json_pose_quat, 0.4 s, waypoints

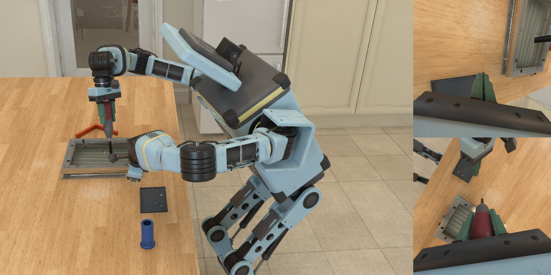R 531 -166 258, 1 28 -96, 86 48 15, 34. L 478 -26 85, 2 -47 -88, -41 -81 43, 2. Base. Camera 808 1388 1043, -35 -81 -48, -93 38 4
{"right": {"position": [0.531, -0.166, 0.258], "rotation": [0.066, -0.494, -0.858, -0.124], "gripper": 0.034}, "left": {"position": [0.478, -0.026, 0.085], "rotation": [0.238, 0.949, -0.199, 0.059], "gripper": 0.002}, "base": [0.000, 0.000, 0.000]}

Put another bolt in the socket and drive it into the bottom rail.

{"right": {"position": [0.508, -0.150, 0.250], "rotation": [0.082, -0.492, -0.853, -0.150], "gripper": 0.025}, "left": {"position": [0.498, -0.061, 0.094], "rotation": [0.315, 0.795, -0.478, 0.201], "gripper": 0.003}}
